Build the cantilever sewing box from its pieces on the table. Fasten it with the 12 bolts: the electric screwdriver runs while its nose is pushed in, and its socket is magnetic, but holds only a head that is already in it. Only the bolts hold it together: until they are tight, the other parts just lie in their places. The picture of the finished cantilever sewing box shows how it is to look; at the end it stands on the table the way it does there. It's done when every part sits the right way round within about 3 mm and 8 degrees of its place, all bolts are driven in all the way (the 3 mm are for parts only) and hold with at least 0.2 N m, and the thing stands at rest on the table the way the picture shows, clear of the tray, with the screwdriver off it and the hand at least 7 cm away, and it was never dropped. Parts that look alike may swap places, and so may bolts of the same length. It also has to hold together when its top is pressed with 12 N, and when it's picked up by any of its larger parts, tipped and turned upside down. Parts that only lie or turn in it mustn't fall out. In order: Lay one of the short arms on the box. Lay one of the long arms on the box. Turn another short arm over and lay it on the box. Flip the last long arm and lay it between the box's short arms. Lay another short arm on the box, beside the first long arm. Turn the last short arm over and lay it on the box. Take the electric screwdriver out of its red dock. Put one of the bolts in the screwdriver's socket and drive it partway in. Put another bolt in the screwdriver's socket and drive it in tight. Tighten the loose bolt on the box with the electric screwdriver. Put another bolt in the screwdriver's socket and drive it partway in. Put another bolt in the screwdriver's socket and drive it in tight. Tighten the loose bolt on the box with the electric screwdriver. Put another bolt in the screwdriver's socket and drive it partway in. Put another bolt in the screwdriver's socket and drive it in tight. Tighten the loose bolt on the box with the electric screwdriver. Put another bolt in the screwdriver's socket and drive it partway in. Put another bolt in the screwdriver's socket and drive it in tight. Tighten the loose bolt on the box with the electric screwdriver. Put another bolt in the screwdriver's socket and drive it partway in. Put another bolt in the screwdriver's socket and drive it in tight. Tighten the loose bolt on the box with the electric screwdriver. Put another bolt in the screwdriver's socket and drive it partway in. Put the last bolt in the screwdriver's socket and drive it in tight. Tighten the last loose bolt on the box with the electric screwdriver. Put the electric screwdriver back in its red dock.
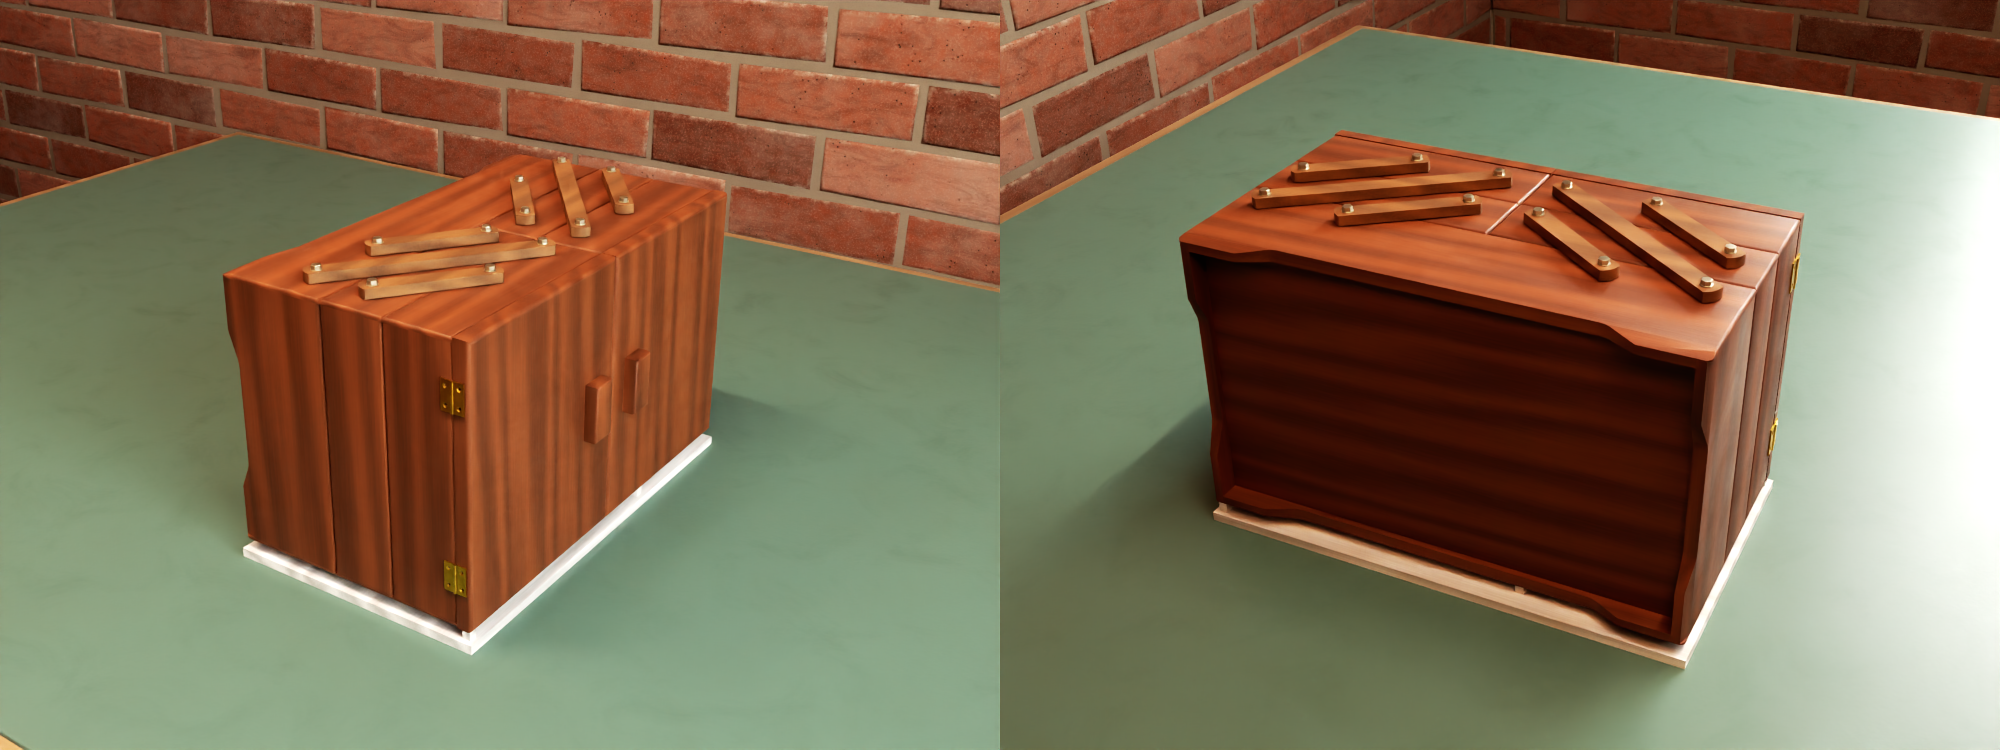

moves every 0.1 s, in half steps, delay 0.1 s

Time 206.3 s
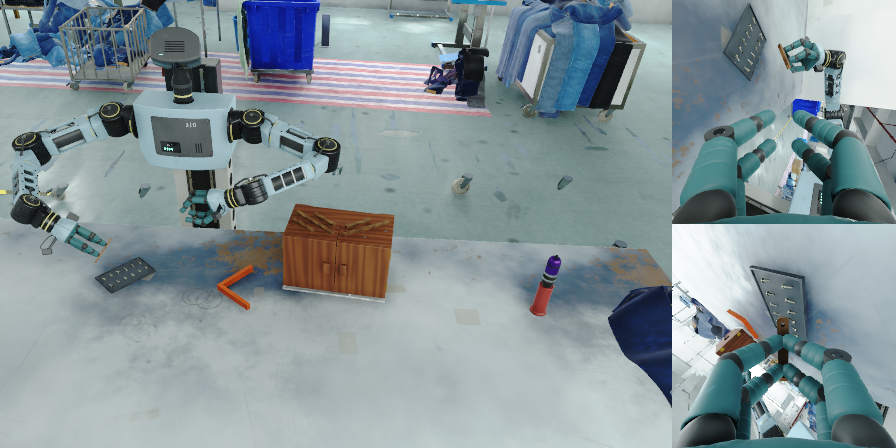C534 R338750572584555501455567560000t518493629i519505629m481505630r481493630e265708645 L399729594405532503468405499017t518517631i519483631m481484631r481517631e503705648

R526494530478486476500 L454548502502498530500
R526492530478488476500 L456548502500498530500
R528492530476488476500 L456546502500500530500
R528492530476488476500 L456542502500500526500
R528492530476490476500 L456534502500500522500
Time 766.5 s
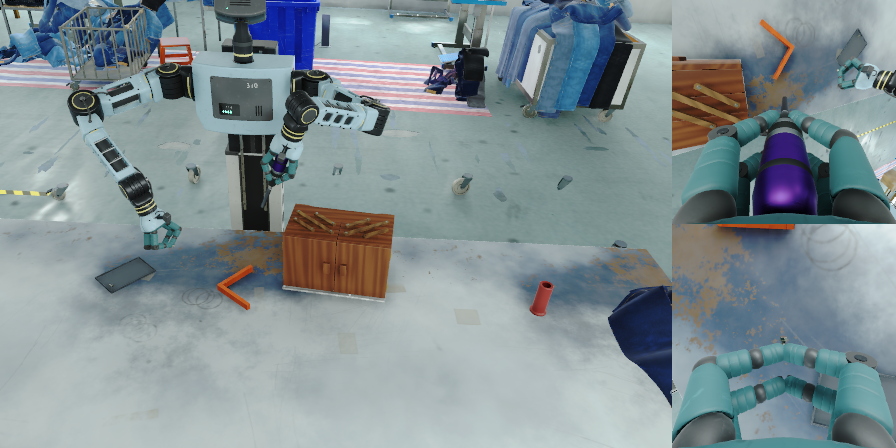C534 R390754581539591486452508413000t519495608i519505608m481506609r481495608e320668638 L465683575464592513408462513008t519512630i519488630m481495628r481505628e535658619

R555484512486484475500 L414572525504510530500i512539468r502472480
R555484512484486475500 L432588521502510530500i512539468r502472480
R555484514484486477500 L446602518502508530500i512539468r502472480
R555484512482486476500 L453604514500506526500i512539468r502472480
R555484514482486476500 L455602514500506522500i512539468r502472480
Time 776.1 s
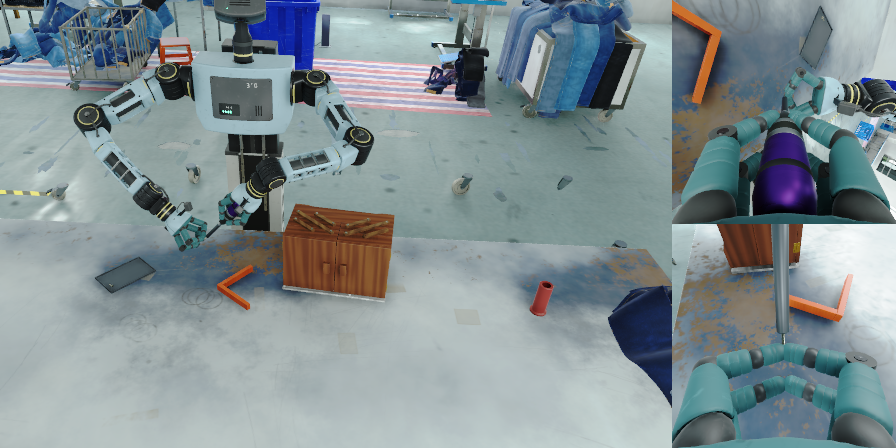C534 R413753585572565478473497404000t519495609i519505609m481507610r481494609e322679640 L434722581439577519424436516008t519512630i519488630m481495628r481505628e527679619

Li512539469r503472480
Li512539468r503472480
Li512539468r503472480
R500502502t500501500i500500499m500498499r500501500 L504492502i512539468r503472480
R498504504t500499500i500501500m500500499r500500501 L512482499i512539469r503472480
R494506504500500502500t500492500i500508500m500506499r500494500 L522468496500500498500i512539469r503472480
R490504501t500493500i500507500r500494500 L531452492500500496500i512539468r503472480
R486502499504502504500t500494500i500506500r500494499 L539432491501500492500i512539468r503472480
R482496495505502508500r500497500 L545410494499498488500i512539468r503472480
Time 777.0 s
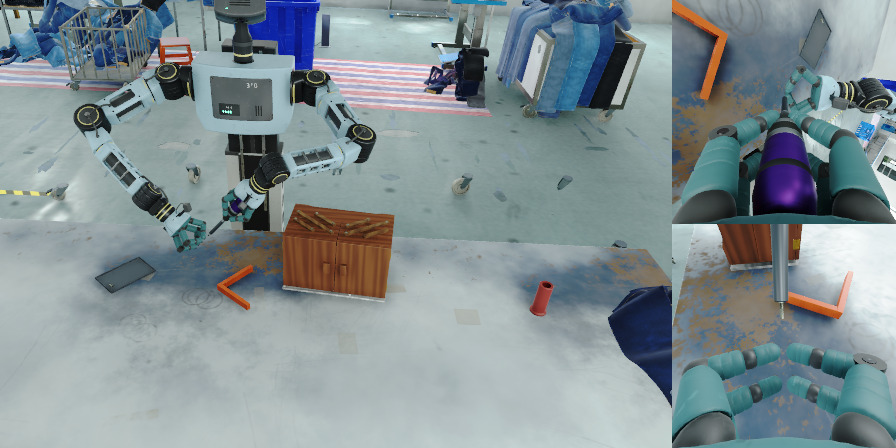C534 R411754585572566478473497404007t519488609i519512609m481512609r481489609e322679641 L438715580441578519423438516008t519512630i519488630m481495628r481505628e529676619

R475492490507502513500 L549394494499496484500i512539469r503472480
R463484483509502517500 L550386496498496480500i512539469r503472480
R452478478512504521500 L555386494498496480500i512539468r503472480
R442474473516506527500e497456484 L563390491498494478500i512539468r503472480
R434470471518508531500 L573398488498494478500i512539469r503472480
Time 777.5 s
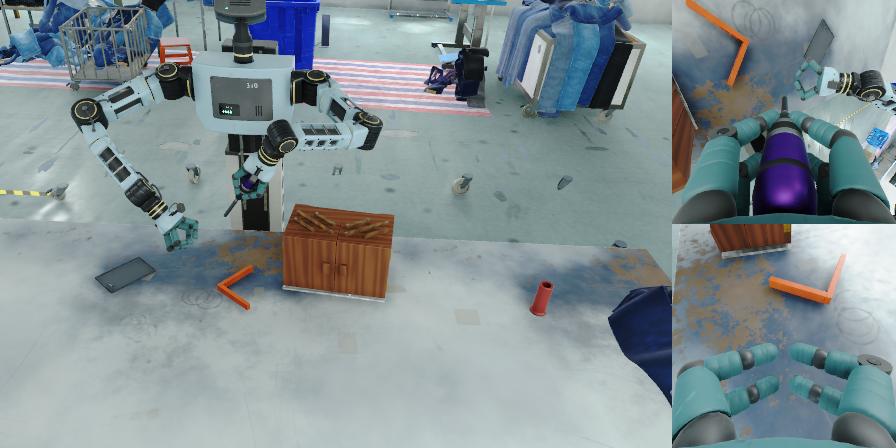C534 R403751581562576482471501404010t519487609i519513609m481513609r481488609e320673639 L450693578451586516415449514008t518512630i519488630m481495628r481505628e533664618

R430468468517508533500 L586410483498494476500i512538469r503472480
R428466466519508536500 L598428482498494476500i513539469r503472480
R428466466519508538500 L608446479498494478500i512539469r503472480
R427466464519508538500 L616464479498494478500i513539469r503472480
R427466462517508537500 L622480480498494480500i513538468r503472480
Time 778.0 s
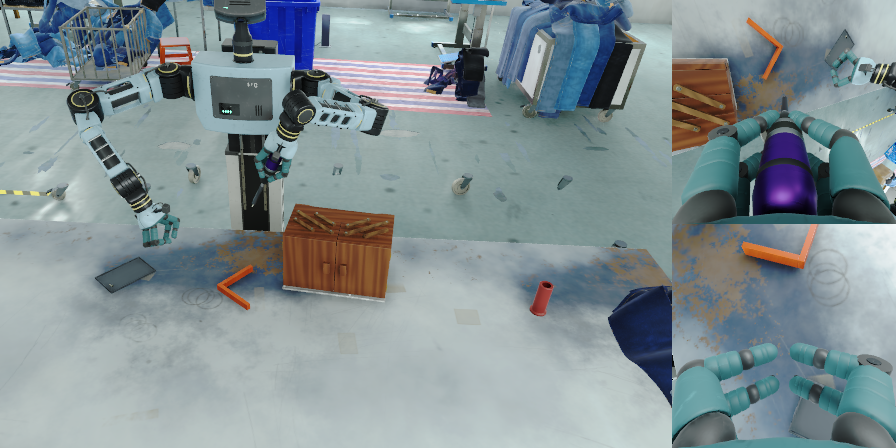C534 R387745574541591490465506407010t519487609i519513609m481513609r481488609e321665636 L470679573465593513408463510008t518512630i519488630m481495628r481505628e537655621

R427466460517510537500 L624490480496494480500i513538469r503472480
R427462460517510537500 L624498480496494480500i513538469r503472480
R427462462515510537500e529470462 L624500478496494478500i513538469r503472480
R427464464515510537500 L624498478496494478500i513538469r503472480
R426468466515510539500 L624496478496494478500i513538469r503472480
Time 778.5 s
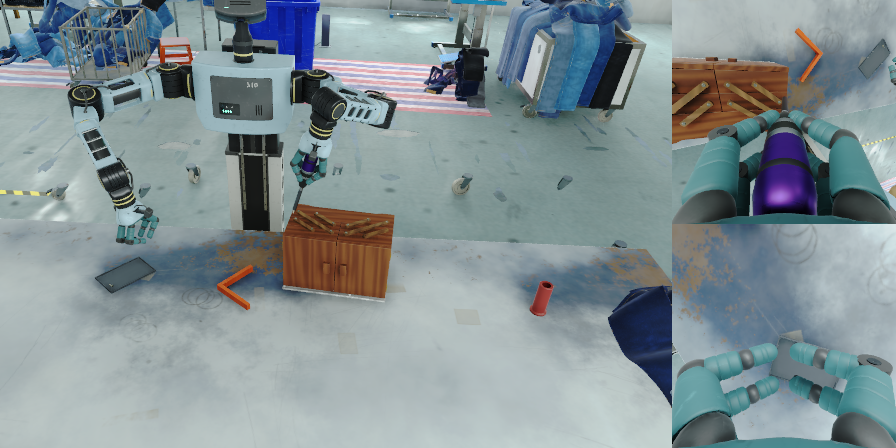C534 R371738565516599500457507410010t519487609i519513609m481513609r481488609e325659630 L496679568478597509403477507008t518512630i519488630m481495628r481505628e543652626

R428468466515510539500 L624496478496494480500i513538469r503472480e515478519
R430468466513508539500e543482459 L622496478496494480500i513538469r503472480
R434468467513508537500 L622494476496492480500i513538469r503472480e507482511
R438470469511508533500 L616496477496492480500i513538469r503472480
R444478473510508529500 L608506480496494480500i513538469r503472480
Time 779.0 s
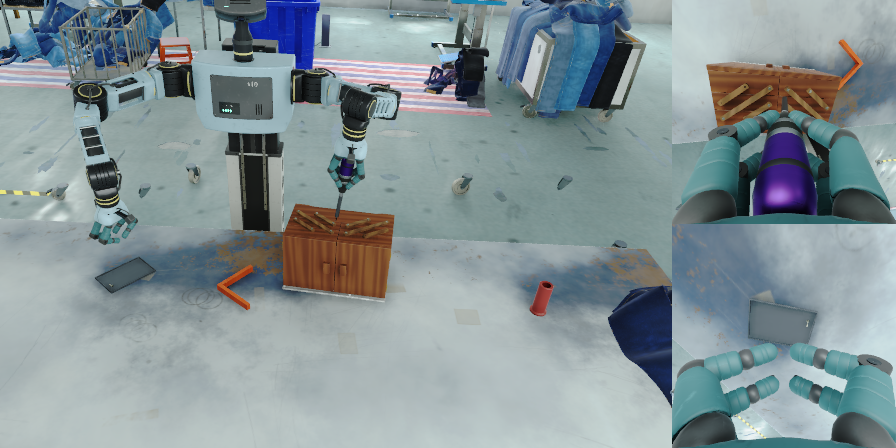C534 R355732558490599510449503414010t519487609i519513609m481513609r481488609e333655622 L522679562491599506400491503008t518512630i519488630m481495628r481505628e546648629

R452482478506506525500 L587512485495496482500i513538469r503472480
R461486483504504522500 L559520493495496486500i513538469r503472480
R473488490503502516500 L530524498497496490500i513538469r503472480
L512516503i513538469r503472480
L502506502498500496500i513538469r503472480
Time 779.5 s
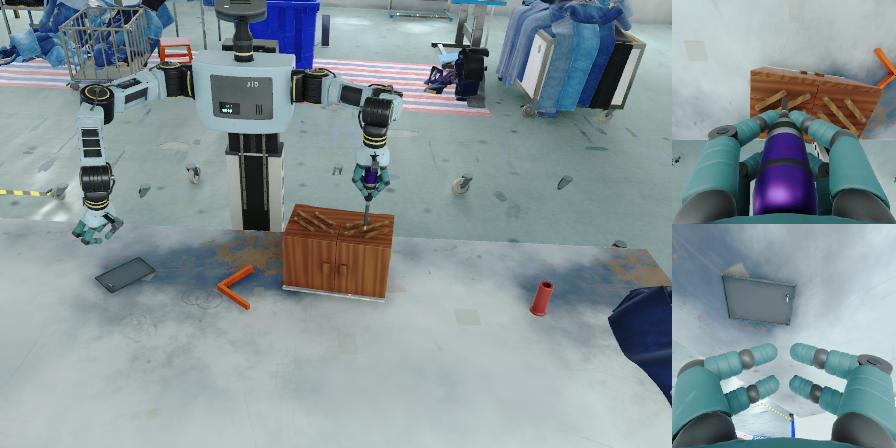C534 R347729554477596514446499416010t519487609i519513609m481513609r481488609e338655618 L534683560500600503400500500008t518512630i519488630m481495628r481505628e547649631

L500498504i513538469r503472480
Li512538469r503472480
Li512538469r503472480
Li512538469r503472480
Li512538469r503472480
Li512538469r503472480
Li512538469r503472480
Li512538469r503472480
Li512538469r503472480
Li512538469r503472480
Li512538469r503472480
Li512538469r503472480
Li512538469r503472480
Li512538469r503472480
Li512538469r503472480
Li512538469r503472480
Li512538469r503472480
Li512538469r503472480
Li512538469r503472480
Li512538469r503472480
Li512538469r503472480
Li512538469r503472480
L498498502i512538469r503472480
L498504502i512538469r503472480
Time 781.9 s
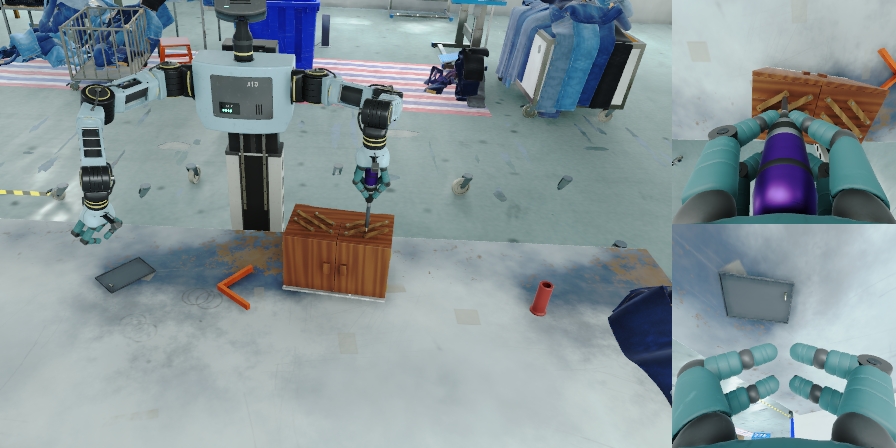C534 R347729554476596514446499416010t519487609i519513609m481513609r481488609e338655618 L535683560501600503400501500008t518512630i519488630m481495628r481505628e547649631

L496512502i512538469r503472480
L496514502i512538469r503472480
L498512502i512538469r503472481
L498506502i512538469r503472481
Li512538469r503472480
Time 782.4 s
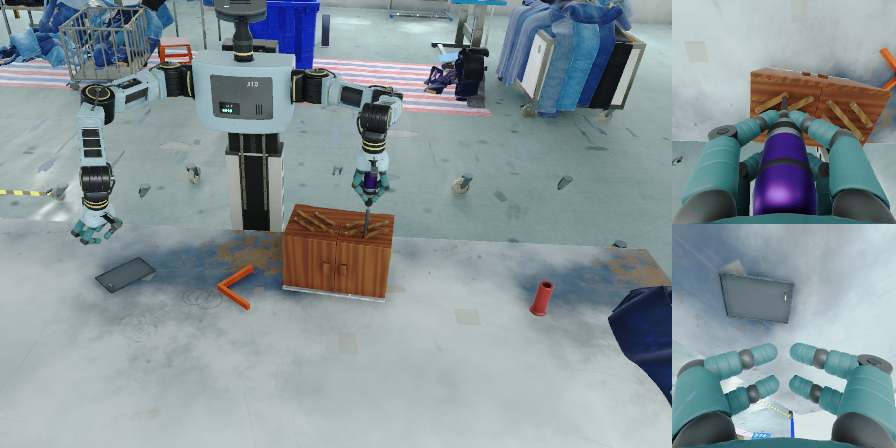C534 R347729554476596514446499416010t519487609i519513609m481513609r481488609e338655618 L534686560501600503400501500008t518512630i519488630m481495628r481505628e547650631

L498498504i512538469r503472480
Li512538469r503472480
Li512538469r503472480
Li512538469r503472480
Li512538469r503472480
Li512538469r502472480
Li512538469r502472480
Li512538469r502472480
Li512538469r502472480
Li512538469r502472480
L498498504i512538469r502472480
L498500504i512538469r502472480
L500502504i512538469r502472480
L500504504i512538469r502472480
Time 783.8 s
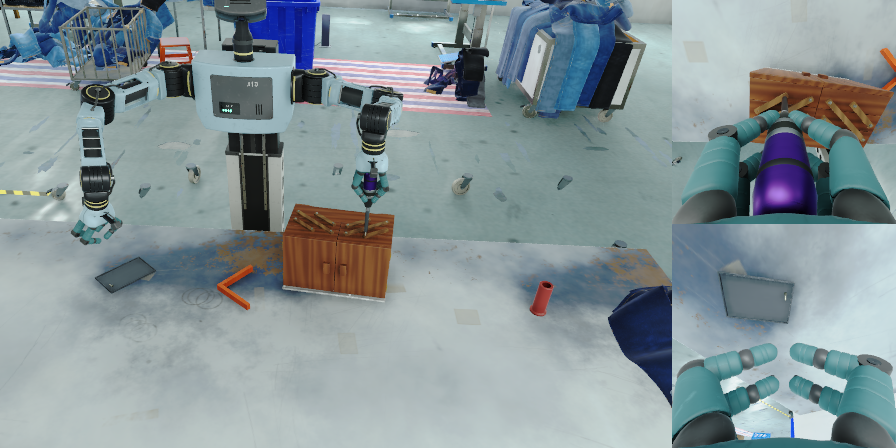C534 R347729554476596514446499416010t519487609i519513609m481513609r481488609e338655618 L534687560501600503400501500008t518512630i519488630m481495628r481505628e547650631

L500504502i512538469r502472480
L500504502i512538469r502472480
L498502502i512538469r502472480
L498502504i512538469r502472480
L498502504i512538469r502472480
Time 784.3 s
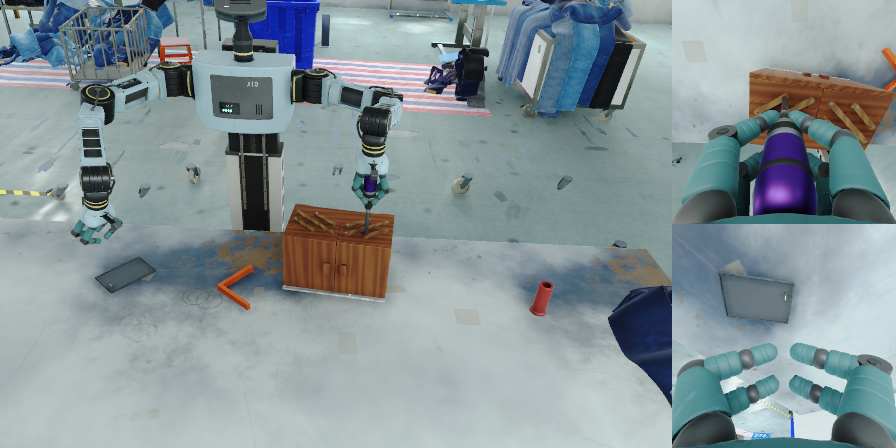C534 R347729554476596514446499416010t519487609i519513609m481513609r481487609e338655618 L534688560501600503400501500008t518512630i519488630m481495628r481505628e547651631

L500502504i512538469r502472480
L500502504i512538469r502472480
L500496502i512538469r502472480
Li512538469r502472480
Li512538469r502472480
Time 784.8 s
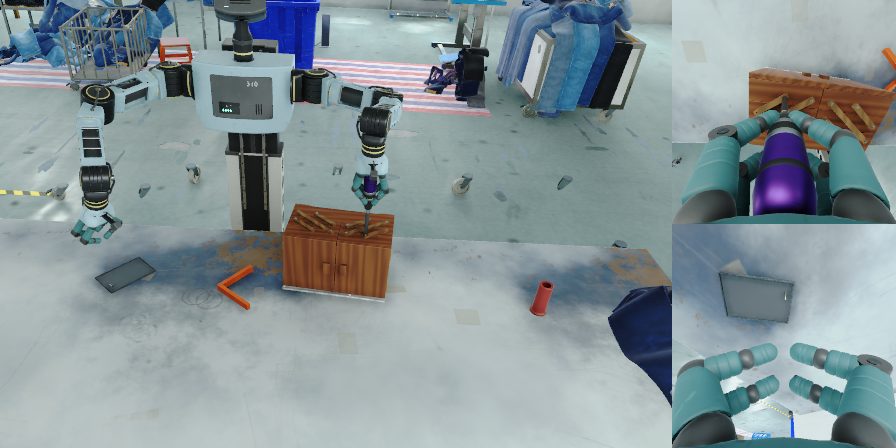C534 R347729554476596514446499416010t519487609i519513609m481513609r481488609e338655618 L534689560501600503400501500008t518512630i519488630m481495628r481505628e548651631

L498496504i512538469r502472480
Li512538469r502472480
Li512538469r502472480
Li512538469r502472480
Li512538469r502472480
Li512538469r502472480
Li512538469r502472480
Li512538469r502472480
Li512538469r502472480
L500498502i512538469r502472480
L502500502i512538469r502472480
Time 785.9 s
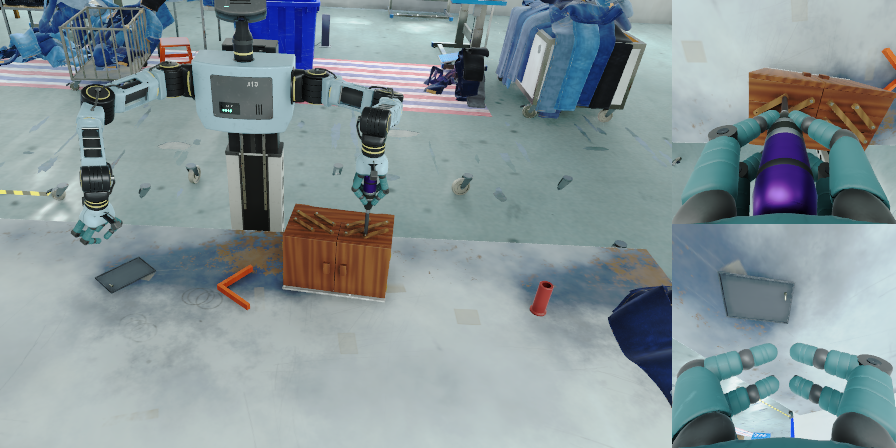C534 R347729554476596514446499416010t519487609i519513609m481513609r481487609e338655618 L534689560501600503400501500008t518512630i519488630m481495628r481505628e548651631

L504500500i512538469r502472480
L506500500i513538469r502472480
Li513538469r502472480
Li513538469r502472480
L500500502i513538470r502472480
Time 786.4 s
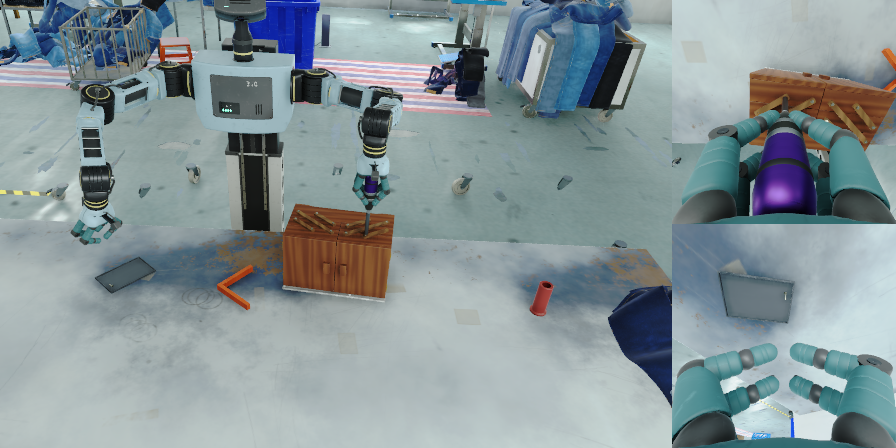C534 R347729554476596514446499416010t519487609i519513609m481513609r481488609e338655618 L535689559500600503400500500008t518512630i519488630m481495628r481505628e547651631

L496500504i513538470r502472480
Li513538470r502472480
L496500504i513538470r502472480
L498500504i513538470r502472480
Li513538470r502472480
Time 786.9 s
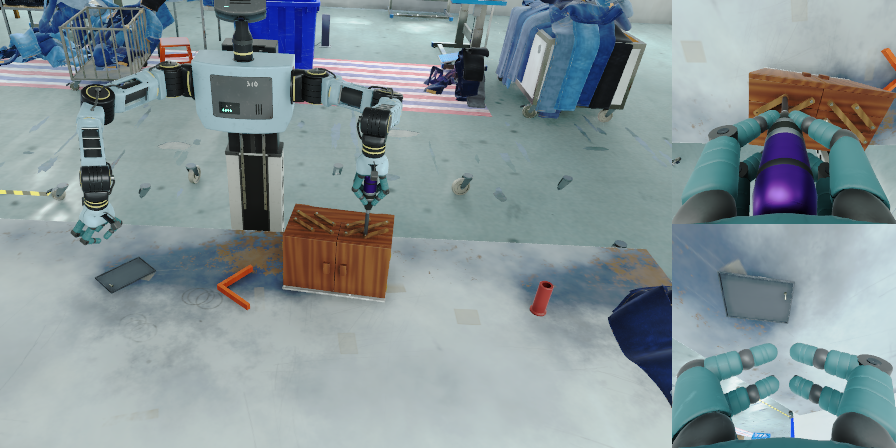C534 R347729554476596514446499416010t519487609i519513609m481513609r481488609e338655618 L534689560500600503400500500008t518512630i519488630m481495628r481505628e547651631

Li512538470r502472480
Li512538470r502472480
Li512538470r502472480
Li512538470r502472480
Li512538470r502472480
Li512538470r502472480
Li512538470r502472480
Li512538470r502472480
Li512538470r502472480
Li512538470r502472480
Li512538470r502472480
L500502504i512538470r502472480
L500506504i512538470r502472480
Li512538470r502472480
L500508502i512538470r502472480
L500508502i512538470r502472480
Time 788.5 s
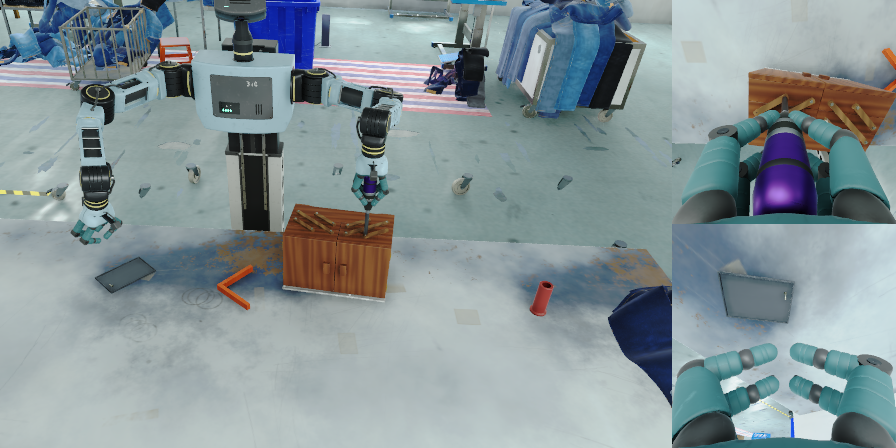C534 R347729555476596514446499416010t519487609i519513609m481513609r481488609e338655618 L534689560501600503400501500008t518512630i519488630m481495628r481505628e548651632

Li512538470r502472480
Li512538470r502472480
Li512538470r502472480
Li512538470r502472480
Li512538470r502472480
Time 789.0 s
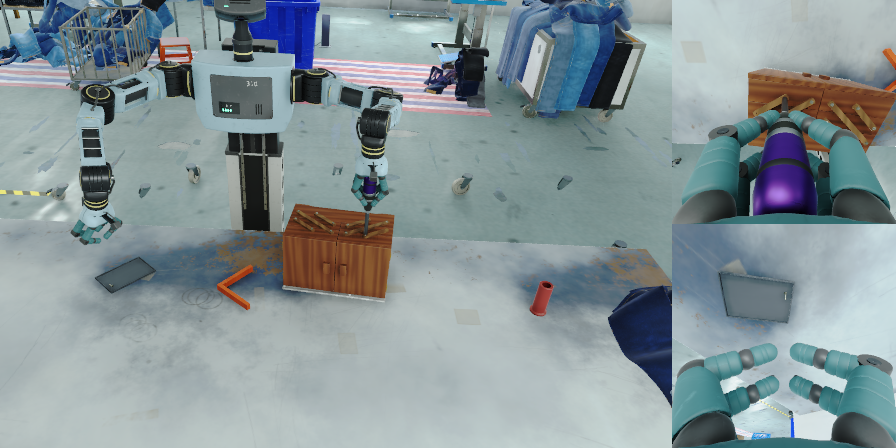C534 R347729555476596514446499416010t519487609i519513609m481513609r481488609e338655618 L534689560501600503400501500008t518512630i519488630m481495628r481505628e548651632

Li512538470r502472480
Li512538470r502472480
Li512538470r502472480
Li512538470r502472480
L500502502i512538470r502472480
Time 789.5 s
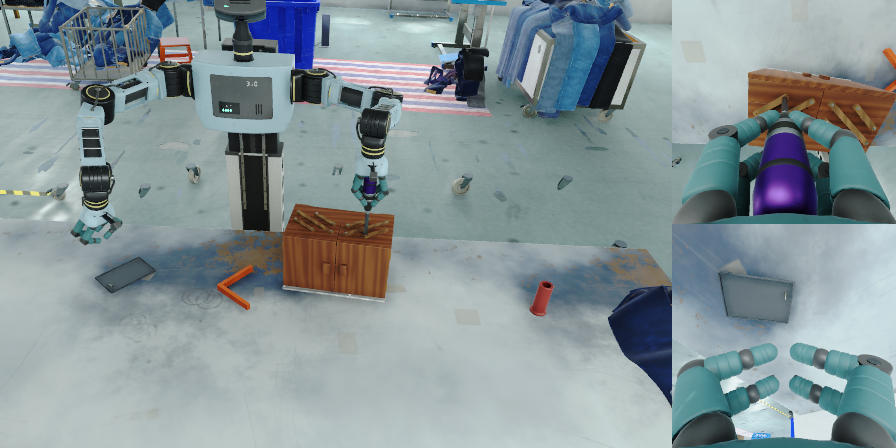C534 R347729555476596514446499416010t519487609i519513609m481513609r481488609e338655618 L534690560501600503400501500008t518512630i519488630m481495628r481505628e548652632

L500494502i512538470r502472480
L500486504i512538470r502472480
L500478504i512538470r502472480
L500470506i512538470r502472480
L499462510i512538470r502472480
